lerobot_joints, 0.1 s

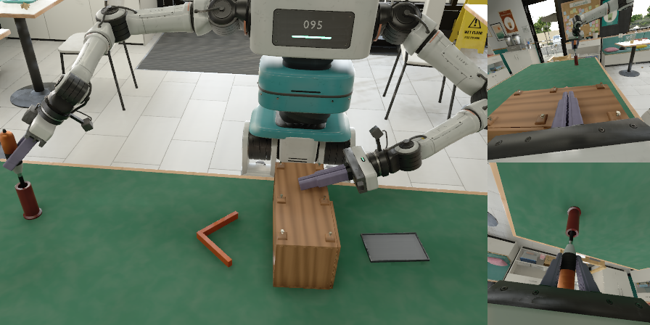R joints 38 85 -49 89 -140 73 -91, 428 -733 181, 18 -68 -71, 97 26 0, 33. L joints 43 54 -77 110 -43 22 -87, 401 3 152, 16 -94 -29, -99 -17 -1, 2. Torso joints 388. Base. Camera 1276 -68 813, -82 -8 -57, -10 99 1
{"right_j1.pos": 37.6, "right_j2.pos": 85.0, "right_j3.pos": -49.2, "right_j4.pos": 88.6, "right_j5.pos": -140.1, "right_j6.pos": 73.0, "right_j7.pos": -90.6, "right_grip.pos": 26, "left_j1.pos": 43.4, "left_j2.pos": 53.7, "left_j3.pos": -76.8, "left_j4.pos": 109.8, "left_j5.pos": -43.5, "left_j6.pos": 22.4, "left_j7.pos": -87.2, "left_grip.pos": 2, "t1.pos": 387.7, "forward.pos": 0.0, "left.pos": 0.0, "turn_left.pos": 0.0}

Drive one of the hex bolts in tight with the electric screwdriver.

{"right_j1.pos": 41.7, "right_j2.pos": 86.5, "right_j3.pos": -45.3, "right_j4.pos": 90.0, "right_j5.pos": -135.9, "right_j6.pos": 78.9, "right_j7.pos": -93.7, "right_grip.pos": 18, "left_j1.pos": 44.4, "left_j2.pos": 53.7, "left_j3.pos": -78.6, "left_j4.pos": 109.2, "left_j5.pos": -44.7, "left_j6.pos": 22.0, "left_j7.pos": -85.9, "left_grip.pos": 5, "t1.pos": 387.2, "forward.pos": -0.1, "left.pos": 0.0, "turn_left.pos": 0.0}
